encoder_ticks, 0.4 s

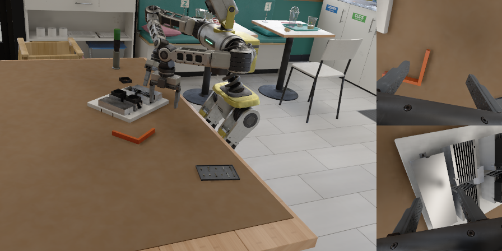R joints 100 50 -116 137 -121 59 150, 357 -119 77, 33 24 -91, 75 52 41, 62. L joints 112 57 -112 109 -80 83 -86, 421 259 152, 0 0 -100, -71 70 0, 100. Torso joints 338. Base. Camera 990 1704 818, -39 -81 -44, -92 38 11
3183,2623,725,3605,670,2717,3758,62,3319,2701,777,3289,1135,2994,1070,100,338,0,0,2048

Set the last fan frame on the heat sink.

3249,2713,754,3612,820,2755,3661,68,3319,2700,777,3289,1135,2994,1070,100,339,0,0,2048
